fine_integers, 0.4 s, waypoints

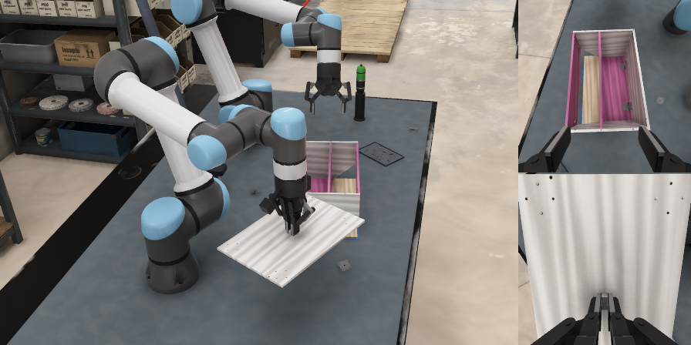R 419 -442 255, 0 -1 -100, -90 44 -1, 7. L 388 139 274, 7 -41 -91, -99 -14 -1, 85. Camera 736 -1582 1143, -28 80 -53, 95 29 -6
41908,-44163,25486,16558,-26678,127,720,38801,13920,27389,21372,-18515,4726,8540

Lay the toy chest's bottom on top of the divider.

41581,-29316,26008,19681,-24537,35,0,38793,13931,27396,21369,-18508,4746,8540
